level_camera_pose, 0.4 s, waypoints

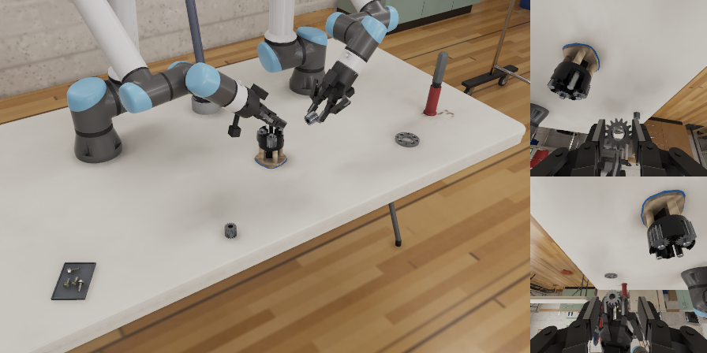R 35 762 1249, 65 64 41, -53 0 85, 46. L 163 782 1320, -53 77 -35, 65 11 -75, 31. Camera 985, 1 61 79, 100 -1 0
R509691562565564541447500585046 L541695580447577465565511425031

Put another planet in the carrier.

L530691576436564458554499416020
